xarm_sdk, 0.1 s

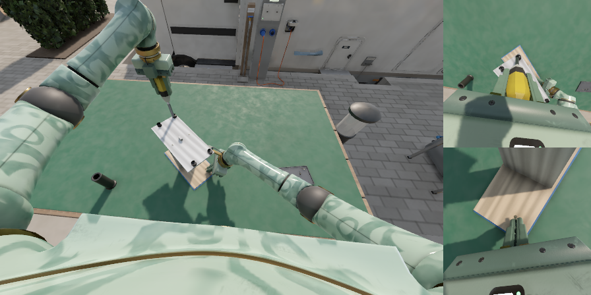R 407 95 21, 0 57 -82, 100 1 1, 2. L 568 267 332, 0 0 -100, 1 -100 0, 33. Base. Head 5 57. Camera 112 7 677, 54 5 -84, 9 -100 0
right.set_servo_cartesian([407.2, 94.9, 21.3, 179.6, -35.0, 90.6])
right.set_gripper_position(14)
left.set_servo_cartesian([568.3, 266.6, 331.6, -180.0, -0.2, 0.5])
left.set_gripper_position(253)
base.move(0.0, 0.0, 0.0)
head.move(5.4, 56.8)

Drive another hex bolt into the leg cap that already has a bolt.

right.set_servo_cartesian([406.6, 94.0, 18.9, 179.7, -34.7, 90.6])
right.set_gripper_position(0)
left.set_servo_cartesian([567.6, 264.5, 332.9, -179.9, -0.3, 0.4])
left.set_gripper_position(0)
base.move(0.0, -0.1, 0.0)
